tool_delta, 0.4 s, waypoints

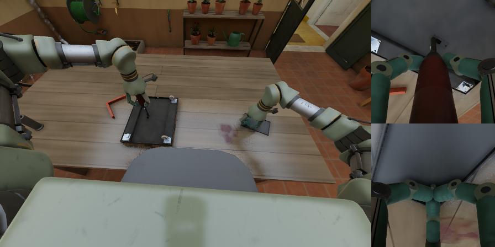R 345 596 372, -10 99 -1, -41 -5 -91, 0, tips 0 -8 131, 7 4 131, -7 4 130. L -213 463 413, 1 100 1, 83 0 -55, 24, tips 0 22 145, 14 -13 144, -18 -7 144. Base. Camera 1360, 0 85 53, 100 0 0

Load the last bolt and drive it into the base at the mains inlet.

R498501479500500500499t500502500i498499498m502499499 L499500507500500500485t501479488i475520480m526511484
